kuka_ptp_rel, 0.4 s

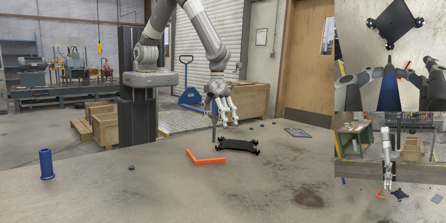R joints -6 35 7 111 -17 40 6, 556 103 158, 0 0 -100, 100 2 0, 23, tips 0 -26 157, 30 95 177, 0 20 160, -30 95 176. Torso joints 814. Base. Camera 1361 -598 426, -85 48 -22, 49 87 0

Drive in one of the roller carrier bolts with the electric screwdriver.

PTP_REL {A1 16.39, A2 1.49, A3 11.10, A4 3.08, A5 11.02, A6 -6.70, A7 -13.50}
GRIP(7.7)
